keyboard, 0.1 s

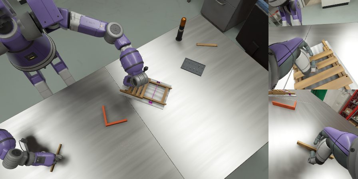R -472 1082 146, 4 97 23, 98 1 -19, 16, tips 17 25 106, 17 68 108, 6 43 74, -10 40 66. L -37 1073 589, 24 95 18, 91 -16 -37, 9, tips 17 -30 106, 18 -63 107, 7 -44 66, -10 -42 59. Base. Camera 1100, -3 89 45, 100 3 0

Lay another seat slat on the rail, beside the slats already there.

L> middle 0 0 3 ring 0 -1 0
